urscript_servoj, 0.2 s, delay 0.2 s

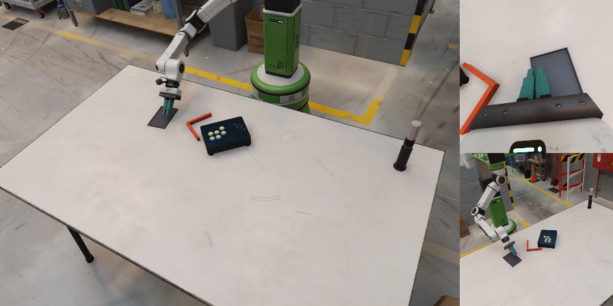R joints 90 53 -100 89 -124 33 1, 850 -199 803, 73 11 -67, 9 -99 -7, 6. Torso joints 452. Base. Camera 1814 793 1897, -57 -39 -73, -48 87 -9
servoj([1.5627, 0.9228, -1.7533, 1.5527, -2.1681, 0.5800, 0.0117])
rq_move(238)
set_torso([0.452])
set_base([0.000, 0.000, 0.0000])

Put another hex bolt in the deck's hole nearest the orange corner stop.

servoj([1.5557, 0.8231, -1.6088, 1.7150, -2.2724, 0.9338, 0.4903])
rq_move(245)
set_base([0.000, 0.000, -0.0001])
